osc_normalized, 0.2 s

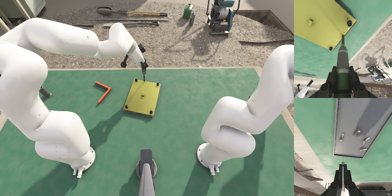R 397 -753 70, 37 -3 -93, 9 100 0, 2. L 553 9 192, 16 -43 -89, 93 36 0, 29. Camera -90 -1 795, 55 -1 -84, -2 -100 0

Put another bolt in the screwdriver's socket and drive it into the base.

[0.000, 0.000, 0.000, 0.000, 0.000, 0.000, 1.00, -0.006, 0.000, -0.002, 0.000, 0.000, 0.000, 0.99]
